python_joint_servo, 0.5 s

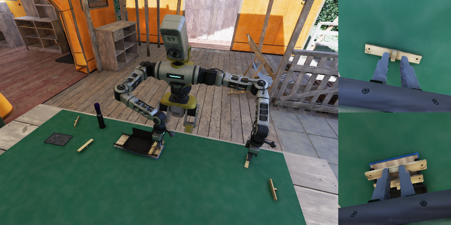R joints 82 13 -100 85 -97 78 -12, 439 -1 65, 1 1 -100, 100 -6 0, 17. L joints 92 85 -117 87 -88 64 78, 355 529 36, 0 -1 -100, 97 -23 0, 22. Torso joints 382. Base. Camera 1148 238 852, -78 -21 -59, -27 96 2
right.servo_j([1.440, 0.219, -1.737, 1.487, -1.688, 1.362, -0.213])
right.gripper.move(0.017)
left.servo_j([1.603, 1.481, -2.048, 1.512, -1.533, 1.125, 1.359])
left.gripper.move(0.022)
torso.move(0.382)
base.move(0.000, 0.000, 0.000)

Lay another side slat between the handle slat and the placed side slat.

right.gripper.move(0.000)
left.servo_j([1.557, 1.457, -2.066, 1.493, -1.523, 1.062, 1.360])
